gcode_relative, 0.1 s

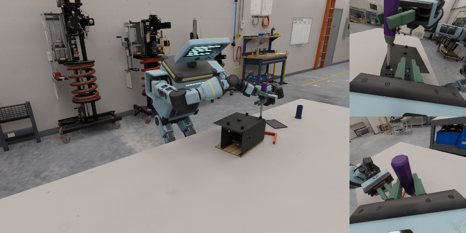R 628 141 300, 53 76 -37, 82 -57 0, 27. L 562 179 224, 3 -99 -13, -100 -3 0, 14. Base. Camera 1352 -924 624, -79 50 -35, 54 84 -4

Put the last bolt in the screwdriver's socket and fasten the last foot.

T1 G91 G1 X0.3 Y0.6 Z0.1 A0.0 B0.0 C0.0 S0.0
